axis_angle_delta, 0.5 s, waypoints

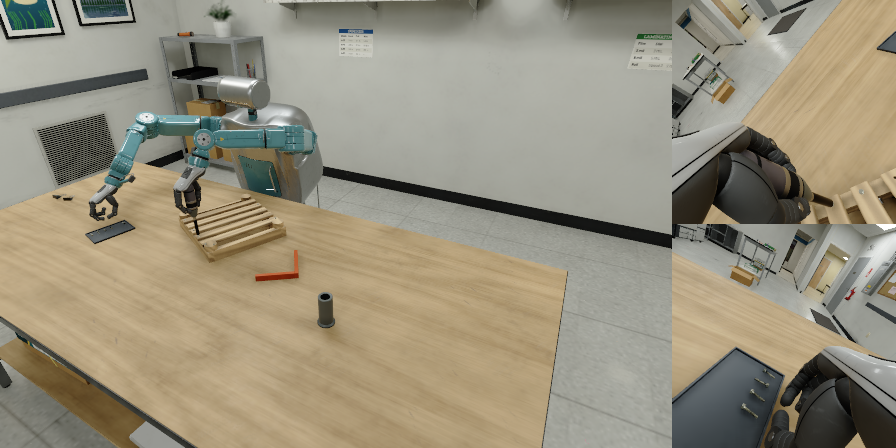R 751 -280 26, 17 21 -96, 95 -29 10, 1, tips 18 36 106, 18 59 108, 7 44 74. L 691 159 163, -8 5 -100, -99 14 9, 25, tips 19 -27 123, 24 -68 124, 6 -67 124. Base. Camera 1487 1180 761, -75 -45 -49, -50 87 -2

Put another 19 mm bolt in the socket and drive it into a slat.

right position: 0.2 0.9 -0.5; rotation: 0.00 -0.01 -1.00 1.0; gripper: 0.1; thumb: 0.0 0.0 0.0; index: 0.0 0.0 0.0; middle: 0.0 0.0 0.0
left position: 0.0 0.0 0.1; gripper: 0.9; thumb: -0.1 -3.1 -1.3; index: -0.2 1.6 -0.5; middle: 0.0 1.5 -0.7
